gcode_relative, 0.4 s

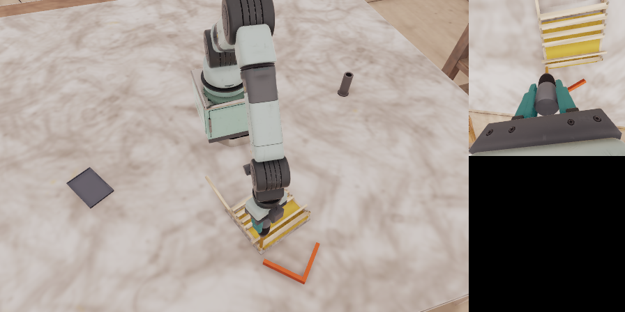R 517 -77 193, 0 1 -100, -35 94 1, 36. Camera 901 -280 1010, -59 19 -78, 30 95 0

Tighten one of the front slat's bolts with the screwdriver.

G91 G1 X-1.2 Y1.0 Z3.7 A0.0 B0.0 C0.0 S0.2
